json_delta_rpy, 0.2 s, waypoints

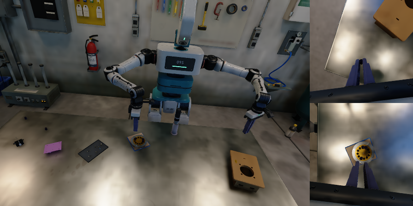R 506 -256 121, 0 0 -100, 100 0 0, 15. L 444 464 121, 0 0 -100, 52 -86 0, 10. Base. Camera 1304 -185 855, -83 3 -56, -3 100 9

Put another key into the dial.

{"right": {"position": {"x": 0.0, "y": 0.0, "z": 8.0}, "rotation": {"roll": -0.1, "pitch": 0.0, "yaw": 0.3}}, "left": {"position": {"x": -1.3, "y": -0.3, "z": 7.0}, "rotation": {"roll": 0.1, "pitch": -0.2, "yaw": 0.0}, "grip": 0.00}, "base": {"forward": -0.2, "left": 0.0, "turn_left": 0.0}}
